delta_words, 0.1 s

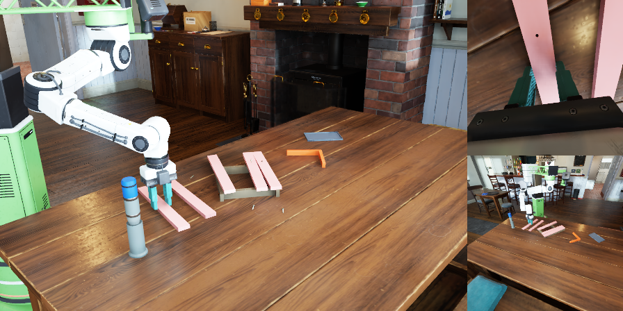R -236 607 1186, 0 100 0, 85 0 53, 34. Base. Camera 625, -1 36 93, 100 3 0

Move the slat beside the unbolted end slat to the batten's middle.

R up 2 close 34 B500500500
